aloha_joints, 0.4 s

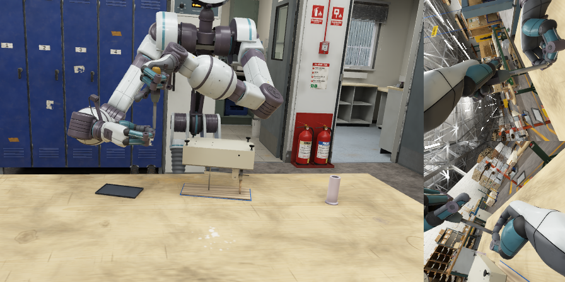R joints 40 28 -1 79 106 -68 21, 756 -248 252, -15 99 -2, 98 15 -14, 0, tips 24 49 133, 28 65 135, 9 55 86. L joints 76 3 -63 94 -7 -69 -14, 820 -220 403, 87 34 -36, -40 91 -10, 0, tips 85 -117 98, 31 -43 85, 7 -45 73. Torso joints 517. Base. Camera 1963 -282 532, -95 18 -24, 17 98 6
[1.329, 0.058, -1.097, 1.649, -0.126, -1.210, -0.246, 0.00, 0.085, -0.117, 0.098, 0.031, -0.043, 0.085, 0.007, -0.045, 0.073, 0.700, 0.490, -0.020, 1.378, 1.844, -1.193, 0.372, 0.00, 0.024, 0.049, 0.133, 0.028, 0.065, 0.135, 0.009, 0.055, 0.086, 0.517, 0.000, 0.000, 0.000]

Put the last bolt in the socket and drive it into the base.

[1.329, 0.059, -1.097, 1.649, -0.126, -1.210, -0.246, 0.00, 0.084, -0.117, 0.099, 0.031, -0.043, 0.080, 0.007, -0.048, 0.069, 0.703, 0.488, -0.022, 1.377, 1.842, -1.191, 0.373, 0.00, 0.024, 0.052, 0.131, 0.029, 0.062, 0.134, 0.009, 0.055, 0.086, 0.517, 0.000, 0.000, 0.000]
